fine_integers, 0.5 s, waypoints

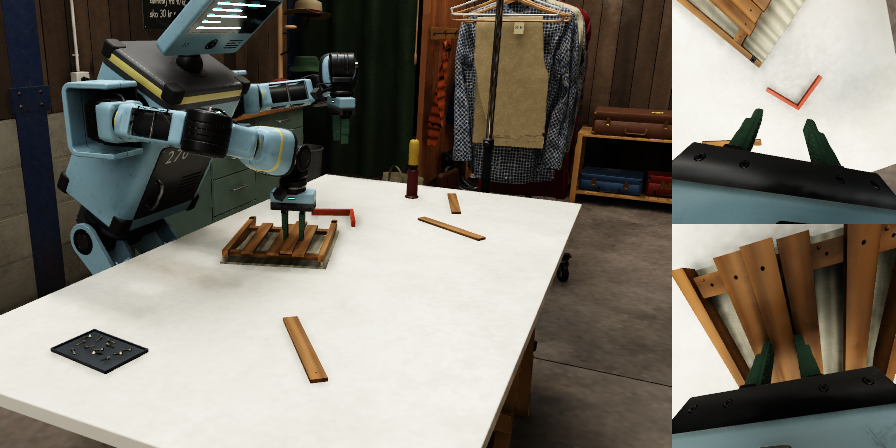R 444 -15 808, -1 3 -100, -95 -32 0, 30. L 434 290 1019, 0 0 -100, -71 71 0, 57. Base. Camera 1223 -1441 1328, -40 87 -29, 91 42 2
44362,-1483,80786,-25399,18222,383,2953,43402,28952,101858,-12033,28998,4,5736,0,0,0

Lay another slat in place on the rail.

44180,-1396,80742,-25397,18203,395,2294,43409,28949,101858,-12031,28998,4,5736,-2,-5,0
